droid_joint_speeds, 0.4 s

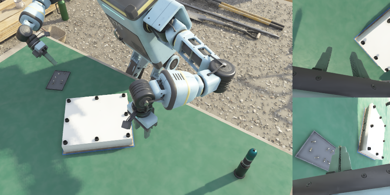R joints 86 59 -80 96 125 -69 16, 431 -212 877, -27 70 -66, -1 68 73, 2. L joints 82 85 -50 108 90 -99 22, 403 496 1000, 1 0 -100, 0 -100 0, 44. Torso joints 437. Base. Camera 745 915 1819, -43 -49 -76, -76 65 0

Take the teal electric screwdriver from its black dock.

[-0.05, 0.13, -0.05, -0.07, 0.63, 0.14, 0.83, 1.00, 0.06, 0.69, -0.36, -0.02, 0.26, 0.38, -0.61, 0.57, -0.003, 0.000, 0.000, 0.000]
